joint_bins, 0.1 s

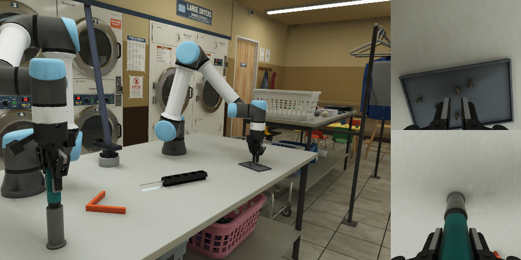R joints -30 -3 119 116 90 60, 497 -519 935, 0 0 -100, -100 1 0, 32. L joints -26 15 122 137 90 -143, 551 509 809, 1 0 -100, 89 -45 1, 13. Camera 1199 -854 1196, -60 78 -17, 79 62 4

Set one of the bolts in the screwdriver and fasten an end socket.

128 128 128 128 128 128 67 128 128 129 130 128 118 38
